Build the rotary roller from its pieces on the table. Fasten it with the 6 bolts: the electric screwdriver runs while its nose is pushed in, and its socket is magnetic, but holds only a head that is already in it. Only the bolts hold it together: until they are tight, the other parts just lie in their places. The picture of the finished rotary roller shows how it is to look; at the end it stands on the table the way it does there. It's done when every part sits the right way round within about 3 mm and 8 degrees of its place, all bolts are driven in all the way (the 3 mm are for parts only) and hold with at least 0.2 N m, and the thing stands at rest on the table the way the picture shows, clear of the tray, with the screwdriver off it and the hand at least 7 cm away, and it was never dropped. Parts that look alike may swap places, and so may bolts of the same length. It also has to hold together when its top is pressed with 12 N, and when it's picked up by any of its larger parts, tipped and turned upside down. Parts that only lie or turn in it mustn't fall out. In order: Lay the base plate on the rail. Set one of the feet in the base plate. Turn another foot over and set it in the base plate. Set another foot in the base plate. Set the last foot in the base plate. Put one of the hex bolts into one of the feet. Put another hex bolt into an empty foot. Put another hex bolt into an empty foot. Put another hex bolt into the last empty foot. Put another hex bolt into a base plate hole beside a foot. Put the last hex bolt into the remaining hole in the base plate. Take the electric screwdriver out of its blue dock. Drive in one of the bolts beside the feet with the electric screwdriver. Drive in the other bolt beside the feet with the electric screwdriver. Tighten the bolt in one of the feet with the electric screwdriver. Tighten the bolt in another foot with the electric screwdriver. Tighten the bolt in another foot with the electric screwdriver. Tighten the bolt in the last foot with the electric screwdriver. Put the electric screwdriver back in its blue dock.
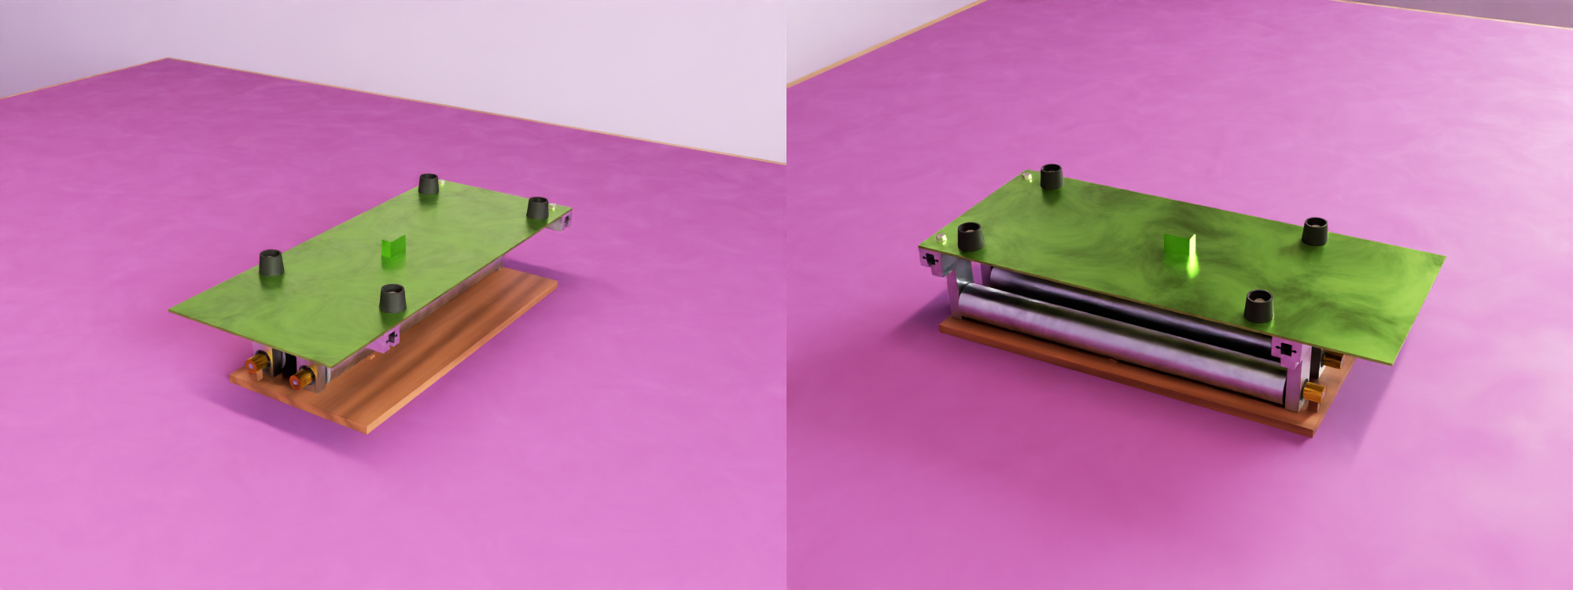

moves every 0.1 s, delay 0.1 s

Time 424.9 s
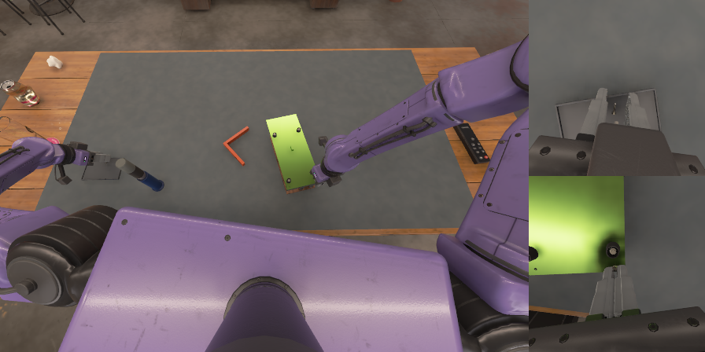C569 R547662306501600501594499535005e576530291 L337675341513590540595500469027e366577261

hold
hold
hold
hold
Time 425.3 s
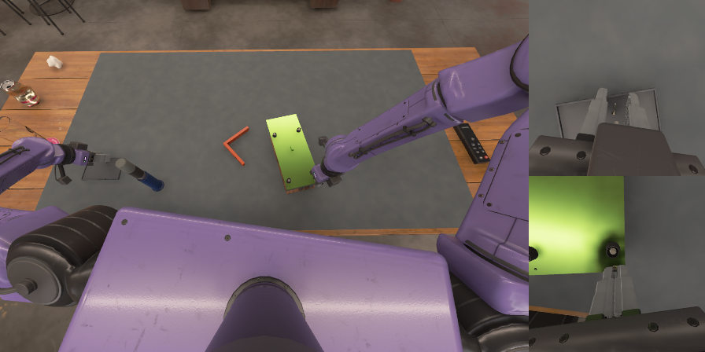C569 R547662306501600501594499535005e576530291 L337675341513590540595500469027e366577261

hold
hold
hold
hold
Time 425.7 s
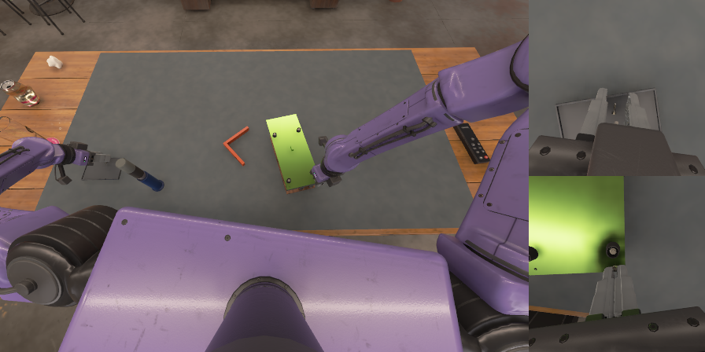C569 R547662306501600501594499535005e576530291 L337675341513590540595500469027e366577261

hold
hold
hold
hold
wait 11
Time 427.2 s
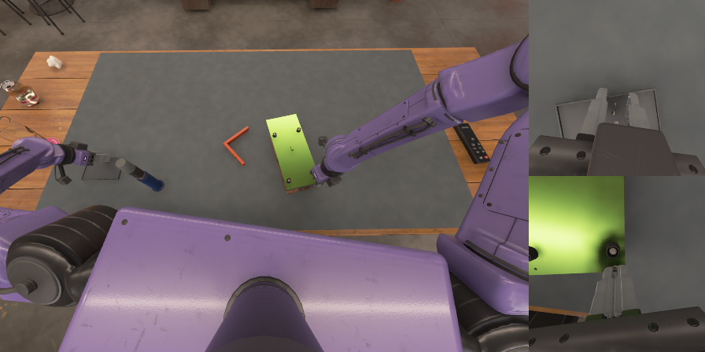C569 R547662306501600501594499535005e576530291 L337675341513590540595500469027e366577261

hold
hold
hold
hold
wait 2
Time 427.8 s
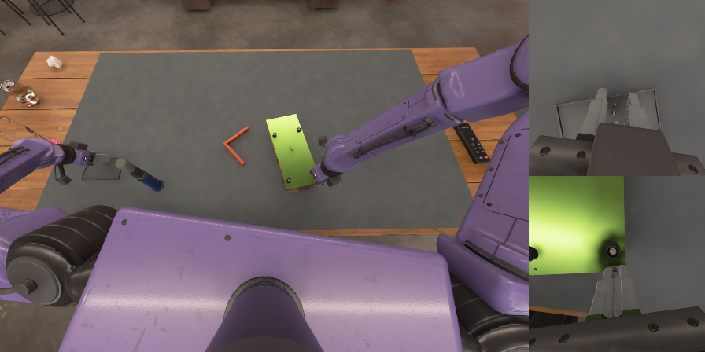C569 R547662306501600501594499535005e576530291 L337675341513590540595500469027e366577261

hold
hold
hold
hold
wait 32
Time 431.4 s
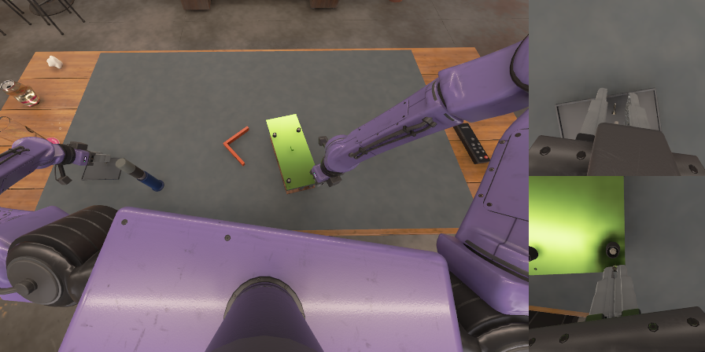C569 R547662306501600501594499535005e576530291 L337675341513590540595500469027e366577261

hold
hold
hold
hold
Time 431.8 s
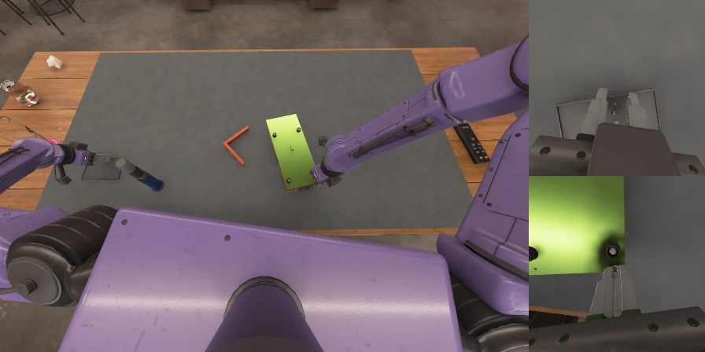C569 R547662306501600501594499535005e576530291 L337675341513590540595500469027e366577261

hold
hold
hold
hold
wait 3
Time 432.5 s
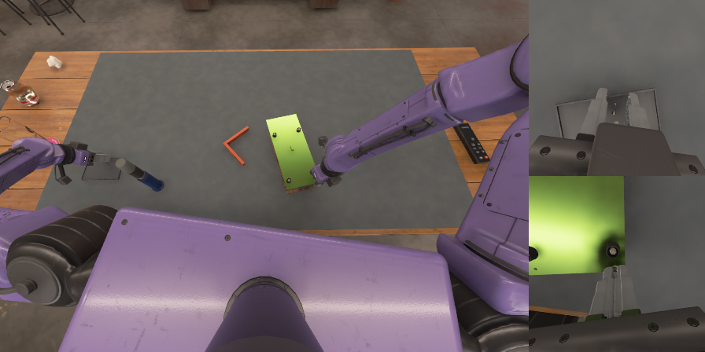C569 R546662306501600501594499535005e576530291 L337675341513590540595500469027e366577261

hold
hold
hold
hold
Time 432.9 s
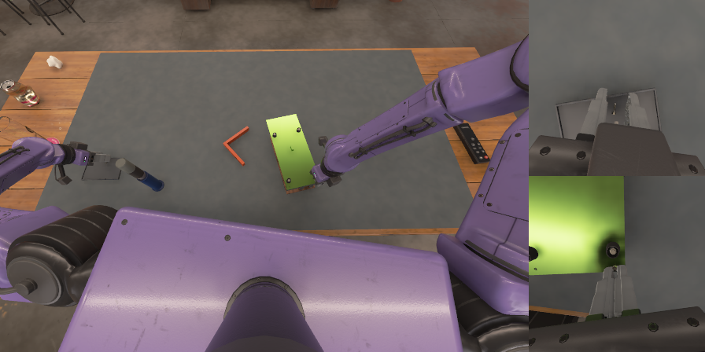C569 R546662306501600501594499535005e576530291 L337675341513590540595500469027e366577261

hold
hold
hold
hold
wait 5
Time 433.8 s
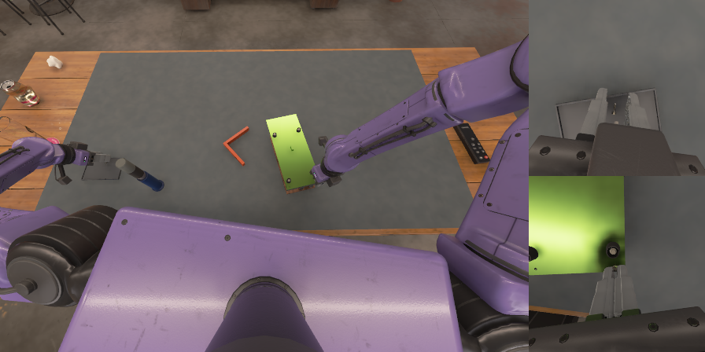C569 R546662306501600501594499535005e576530291 L337675341513590540595500469027e366577261

hold
hold
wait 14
L500500500500500500485
L501502500
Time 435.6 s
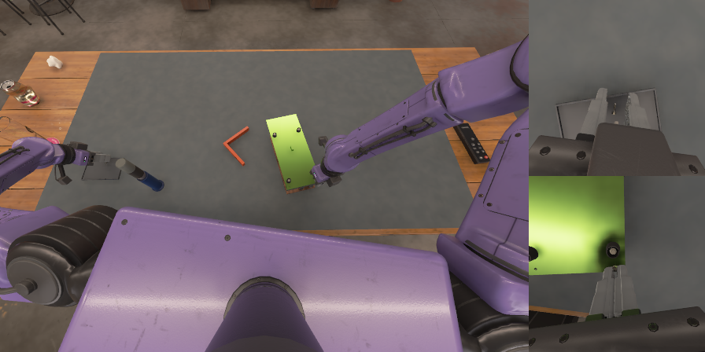C569 R546662306501600501594499535005e576530291 L337675341513590540595500469027e366577261

L501505500
L501508500
R500500500500500501514 L500509500
R500500500500500501507 L499508500
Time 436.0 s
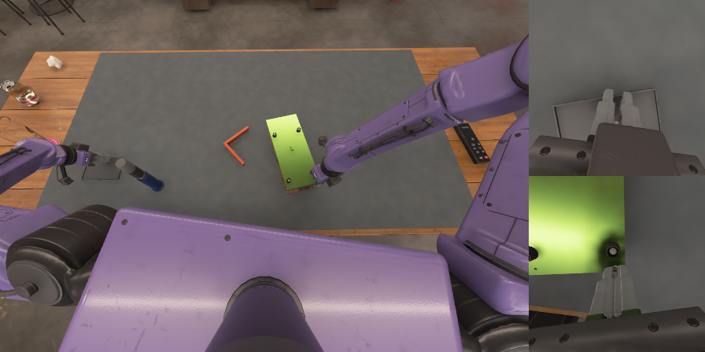C569 R546662306500600501594499535008e576530291 L337677341513591540595500469012e366577262

R500500500 L499506499
R500500500500500500500 L500504499
hold
R500500500
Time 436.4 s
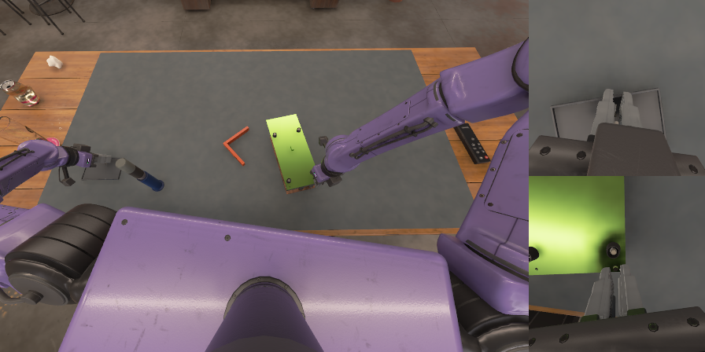C569 R546662306500600501594500535012e577530291 L337679341513590540595500469012e366579262

hold
hold
L500500500500500500488
hold
hold
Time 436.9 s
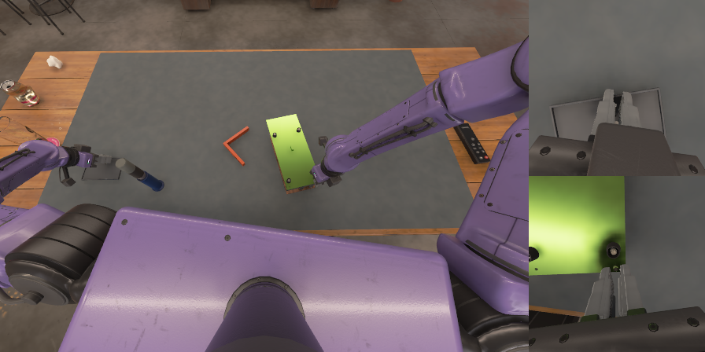C569 R546662306500600501594500535012e576530291 L337679341513591540595500469002e366579262

L500500500
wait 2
R500497500
R500493500
R500485500
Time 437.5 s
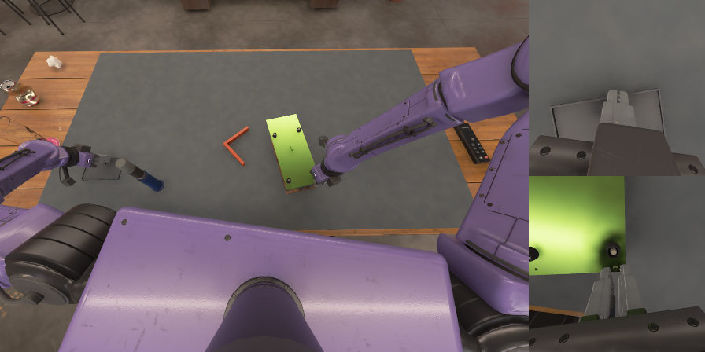C569 R546662306500600501594500535012e576530291 L337679341513591540595500469002e366579262

R500476500
R500470500
R501470500
R501477500
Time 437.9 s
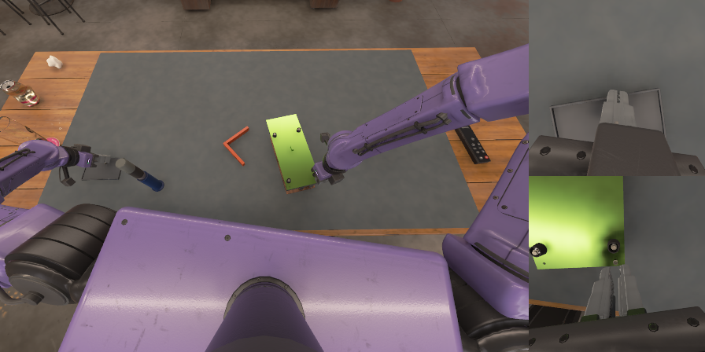C569 R546656306500600501594500535012e580526287 L337679341513591540595500469002e366579262

R501486499
hold
R500498500
hold
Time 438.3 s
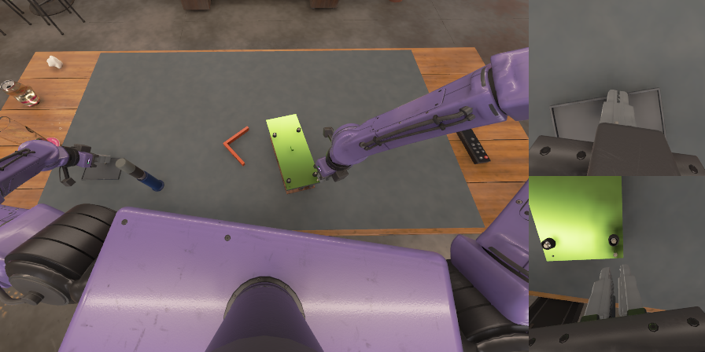C569 R547650306500600501594500535012e583523283 L337679341513591540595500469002e366580262

hold
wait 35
R500499500 L499498500
R500496500499502501500 L499494499e499490502
R498491499498505503506 L501488503500499500500
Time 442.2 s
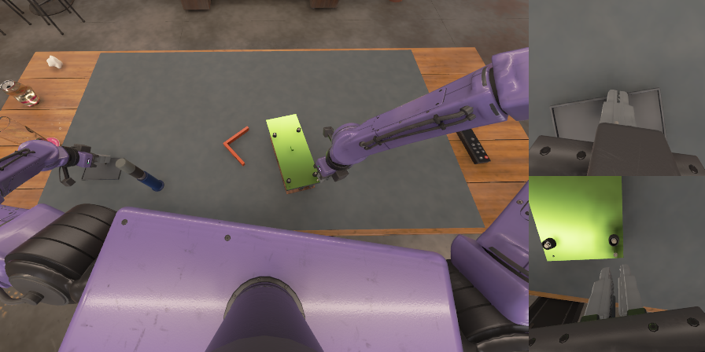C569 R547650306500600501594500535012e583523283 L337679340513591540595500469002e366579262

R496485499496513506500 L502480509498496500500
R492481498494521510500 L506473518496491499500
R486480498491530515497 L513469526494486499500
R480481498489536518500 L523470531493482499500
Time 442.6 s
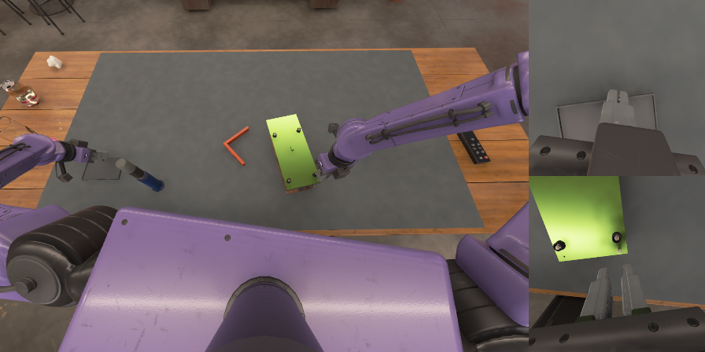C569 R545646306493600497597507521018e588523281 L338673343512591539597499474002e366576263

R474483499488539520500 L538473531493480499500
R469486500487541521500 L550477528494481499500
R464488500487541521500 L559481523494482499500
R460491501487541521500 L563484517495484499500
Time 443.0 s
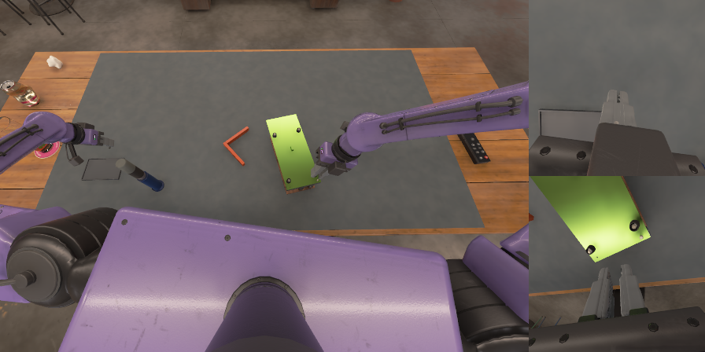C569 R537641306470595493594528479015e598526276 L349665352506594534600496493002e366574263

R457493502487541521500 L567486512495485499500
R454495504487542522500 L570488508496487498500
R453496505487542522500 L572489506496488498500
R452498506487542522500 L572490504496488498500
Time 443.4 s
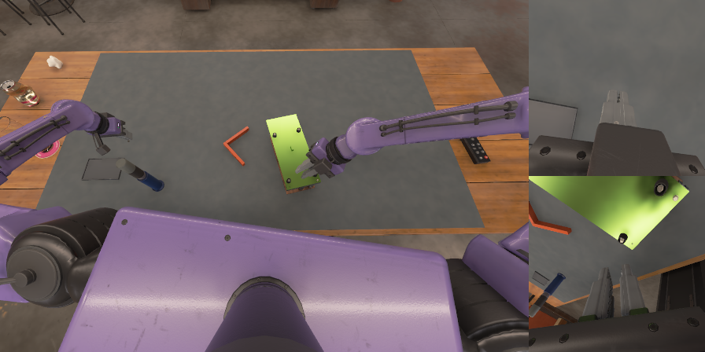C569 R524638307448585499568540438015e603531276 L370661356501596529600496509002e366573264

R452500507487542521500 L570492502496489499500
R452501509488542521500 L569493499496489499500
R452503510488542521500 L570495496496489499500
R452504511488541521500 L571495495496489499500
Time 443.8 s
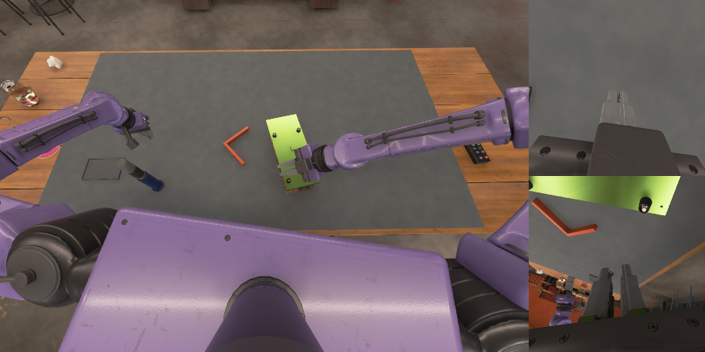C569 R509638310433573515524540412015e602537281 L391658356499597525598496521002e367570270

R454506512488541521500 L571496494496489498500e514485536
R457507513488542521500 L571496493496490499500
R461509514488542521500e483559526 L570495492496490498500e521484541
R465510514488542521500 L570493492496490499500
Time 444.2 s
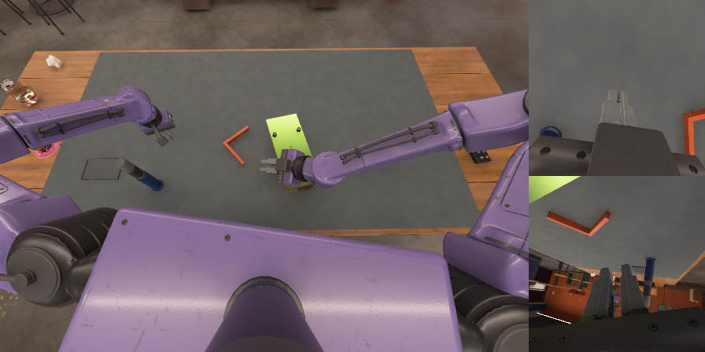C569 R496639314430561537476528407015e597547290 L413656355497598521595496532002e371564280

R470512516488541521500 L571493490496489498500e529483544
R474513517489537519500 L572493488496489498500
R477514519491530516500 L571494485496489498500e535486542
R479513519494522512500 L569494482495489499500
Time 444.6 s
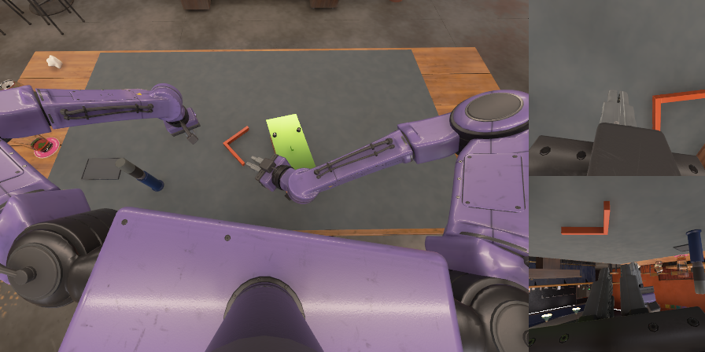C569 R487643320438553558435508424015e591566297 L434655351496599517590496543002e379559294

R483511516 L569494478495488499500
R488508511 L568493474495488499500e543487535
R493504506500502501500 L566492470495487498500
L562490466495487498500
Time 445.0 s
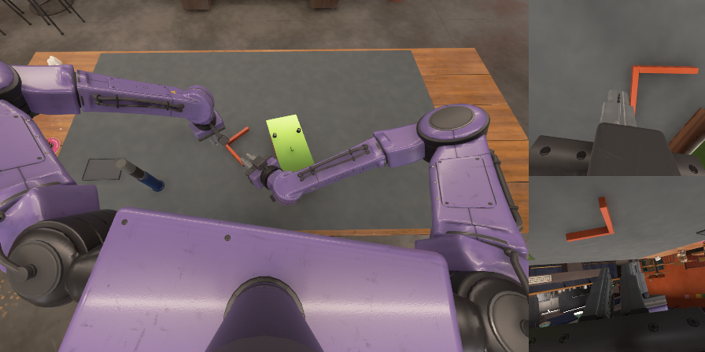C569 R482647325443550565425499434015e584576299 L455654345495599511584498554002e392555306

L556489464496488498500e538488521
L547489467496490499500
L534491473497493499500
L521493482498495499500
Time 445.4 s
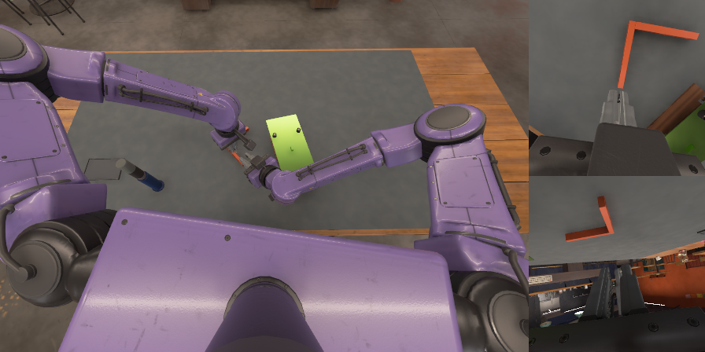C569 R482648325443550565424499435015e583577299 L472650334495600506577500564002e404551313

L511495490
hold
hold
hold
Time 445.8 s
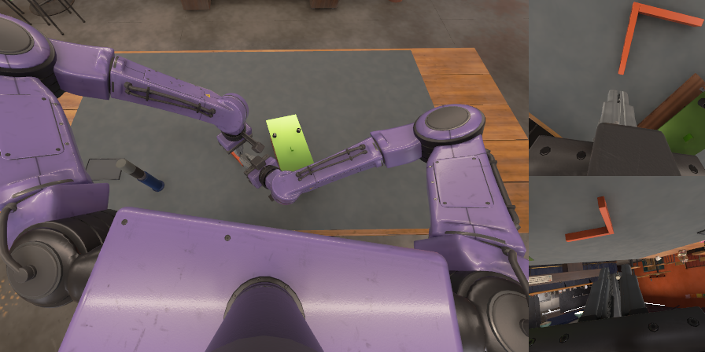C569 R482648325443550565424499434015e583577299 L476649331496600505575500567002e408550315

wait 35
R499502501
R498504503
R497505504
R497505505
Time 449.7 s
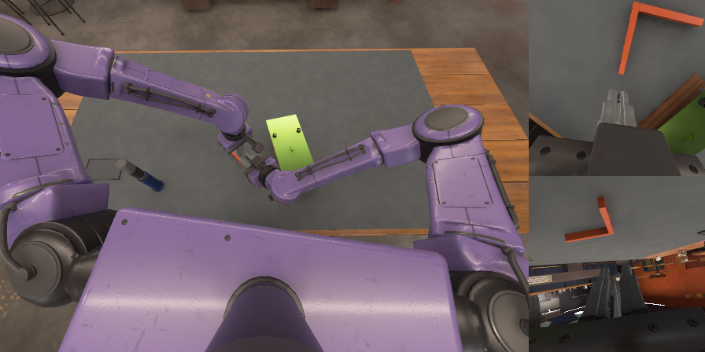C569 R481649325443550565425499434015e583577299 L476649331496600505575500567002e408550315

hold
R498502502
hold
hold
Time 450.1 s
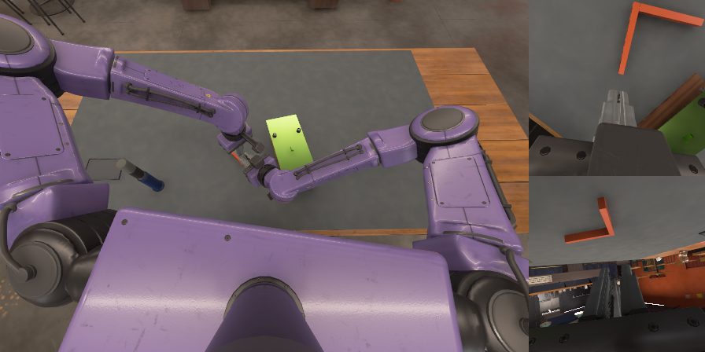C569 R481650326443550565424499434015e582578300 L476649331496600505575500567002e408550315

hold
R500500500500500500486
hold
hold
hold
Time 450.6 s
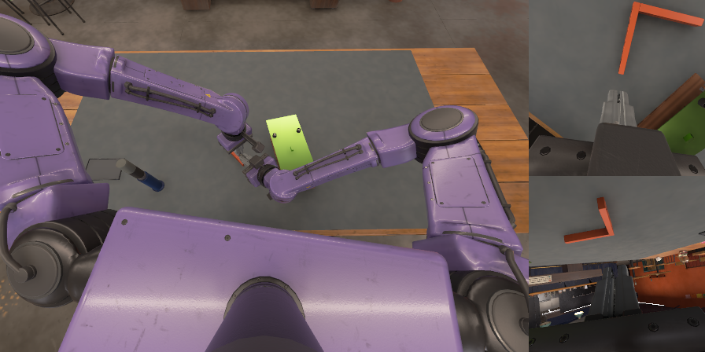C569 R480650327443550565425499434006e581578300 L476649331496600505575500567002e408550315

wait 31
L500500499500500501514
L500500499500500501510
hold
hold
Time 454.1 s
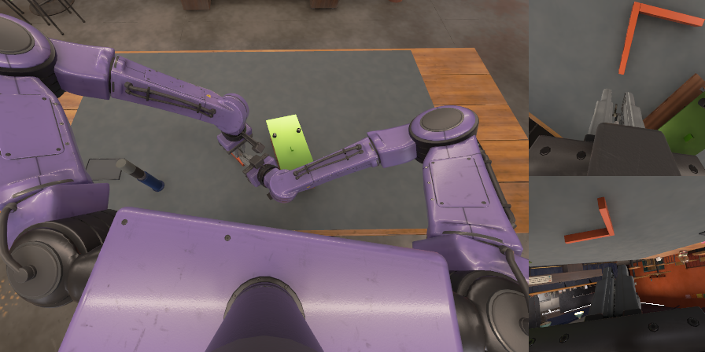C569 R480650327443550565424499435006e582578300 L476649331495600505575500567012e408549315

R500499499 L500500501
L498498503
R503498497 L496495505
R508495492498502499500 L494488506e490498494
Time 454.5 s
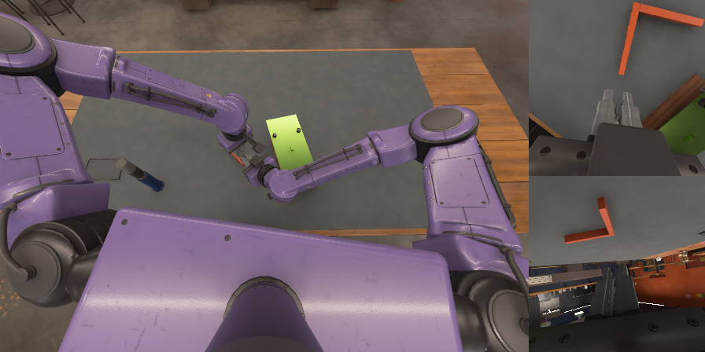C569 R480650326443550565424499434006e582578300 L476649331495600505575501567012e409549315

R515492486494504497500 L494482506
R526489479486508494500 L496478504
R538489474479512491500e517465496 L498479502
R550491469471517487500
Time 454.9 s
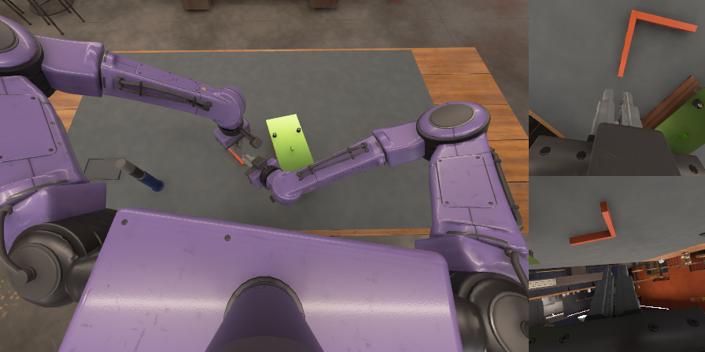C569 R484647323446555564422498437006e584574299 L474644333495600505575500567012e406547313

R559494466466520485500e525458488
R563500465463521483500
R563505466462522482500e526471484 L500499500
R559513469461522482500
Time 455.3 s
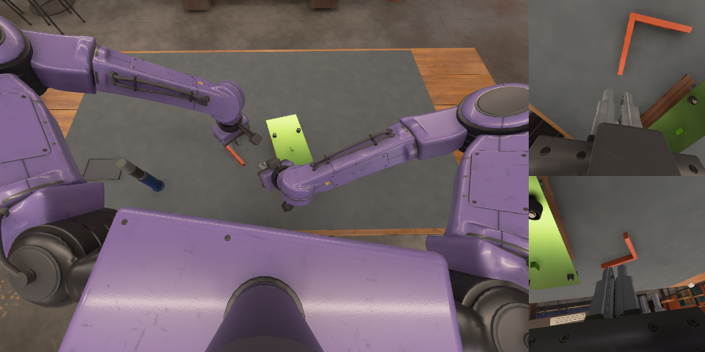C569 R500645314466579551411491455006e591562296 L474641333495600505575501567012e405546312

R552520472461522483500
R541526477464520485500
R529529482469517487500
R518528488478512491500
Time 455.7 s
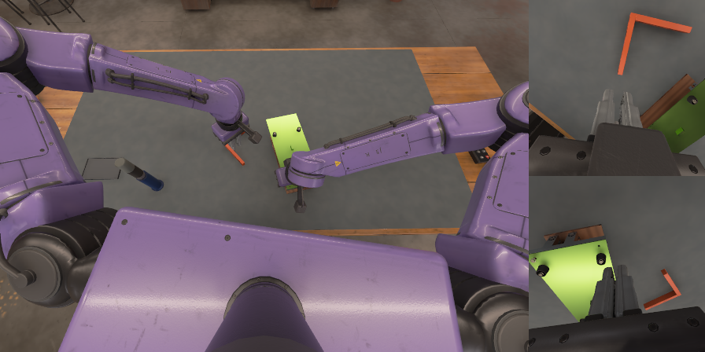C569 R517649305490597520402495479006e596557293 L474640333495600505575501567012e405545312

R510524493486507494500
R505518496
R502513498
R501509499
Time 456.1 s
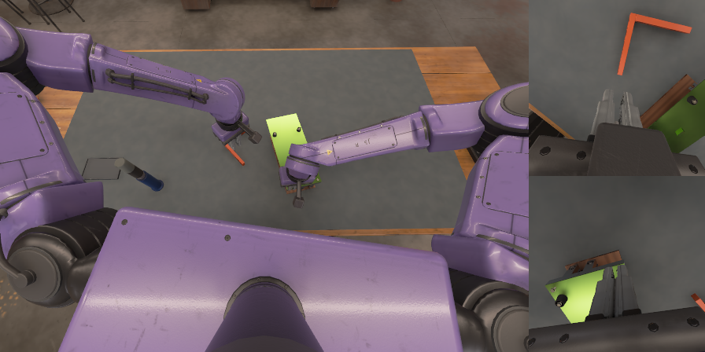C569 R522657302499600501401499490005e594561294 L474640333495600505575501567012e405545311

R500506500
hold
hold
hold
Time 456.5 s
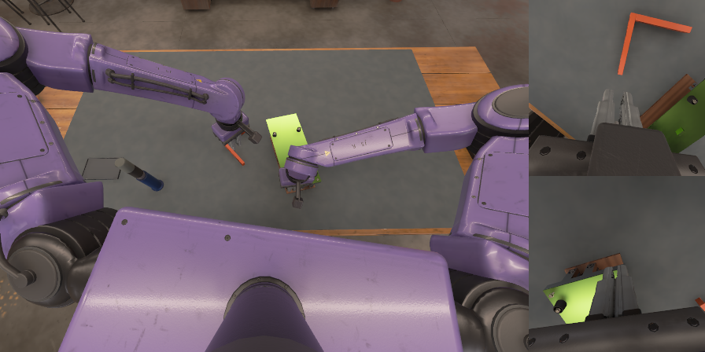C569 R522659302500600501400500490005e593562295 L474640333495600505575501567012e405545312

hold
hold
hold
hold
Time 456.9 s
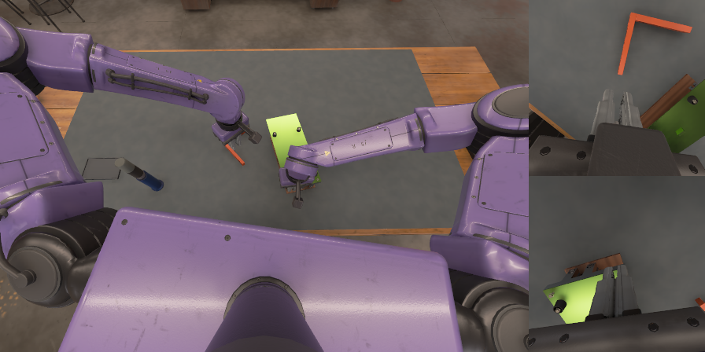C569 R522659302500600501400500490005e593562295 L474640333495600505575501567012e405545312

hold
hold
hold
hold
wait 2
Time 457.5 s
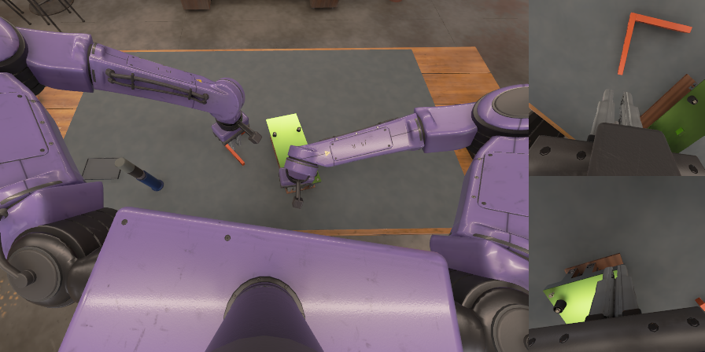C569 R522659302500600501400500490005e593562295 L474640333495600505575501567012e405545312

hold
hold
hold
hold
hold
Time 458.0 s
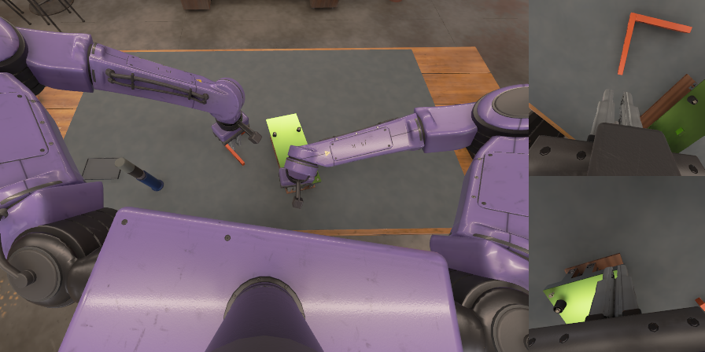C569 R522659302500600501400500490005e593562295 L474640333495600505575501567012e405545312

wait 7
R500500500
R500499500
R500498499
R500499498
hold
R500502498
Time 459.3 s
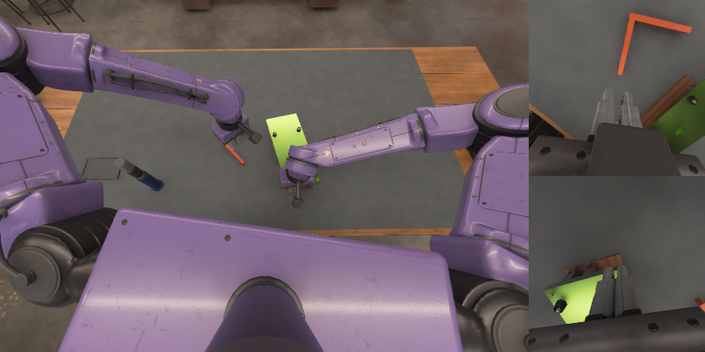C569 R522659302500600500400500490005e593562295 L474640333495600505575501567012e405545311

hold
R500503500
hold
R500501500
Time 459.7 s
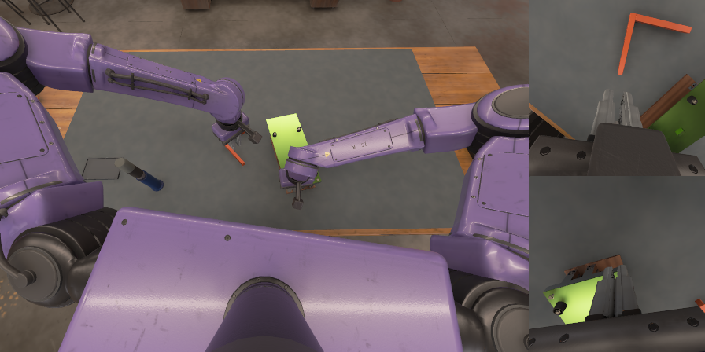C569 R522660301499600500400500490005e593562295 L474640333495600505575501567012e405545311

hold
hold
hold
hold
